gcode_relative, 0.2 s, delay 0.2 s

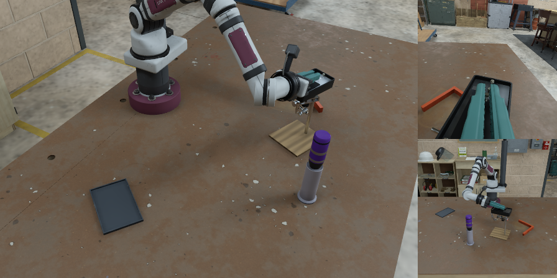R 485 53 217, 18 94 -28, 98 -19 0, 6. Camera 682 -855 767, -37 66 -66, 87 49 1

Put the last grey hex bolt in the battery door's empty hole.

G91 G1 X0.0 Y0.0 Z0.0 A0.0 B0.0 C0.0 S11.2
